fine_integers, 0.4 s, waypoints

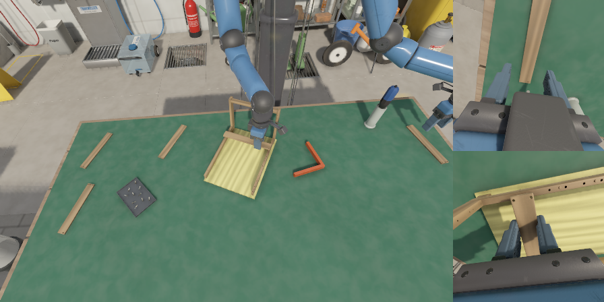R 461 16 72, 0 0 -100, 99 -16 0, 29. L 243 690 83, -1 0 -100, 45 -89 0, 56. Base. Camera 1017 67 802, -55 -19 -81, -24 97 -6
46094,1639,7175,-23880,-20384,24,2903,24328,68952,8279,-30548,-7300,91,5604,0,0,0

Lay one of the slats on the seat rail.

46207,1670,6951,-23881,-20388,27,8,24352,68949,8265,-30549,-7297,84,5604,12,-7,-3
